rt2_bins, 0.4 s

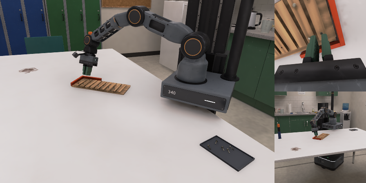R 142 -596 54, 33 0 -95, 2 -100 0, 10. Base. Camera 1028 218 469, -81 -43 -41, -48 88 3

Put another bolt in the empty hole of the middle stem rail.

0 156 168 130 129 146 95 228 128 128 128
